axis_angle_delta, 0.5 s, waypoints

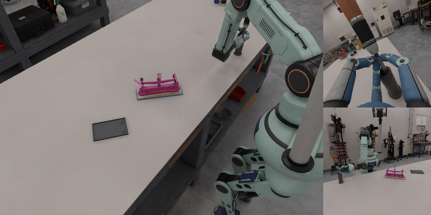R 373 -480 140, -1 -100 1, -58 0 -82, 4, tips 0 -7 143, 13 8 145, -7 2 143. Base. Camera -14 779 836, 42 -55 -73, -80 -60 -1

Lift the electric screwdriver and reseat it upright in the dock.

position: -0.5 0.0 0.2; rotation: -0.03 -1.00 0.01 3.3; gripper: 1.9; thumb: 0.3 1.3 -0.8; index: -3.8 -2.4 -4.1; middle: 2.3 0.5 -1.1
base: 0.0 0.0 0.0
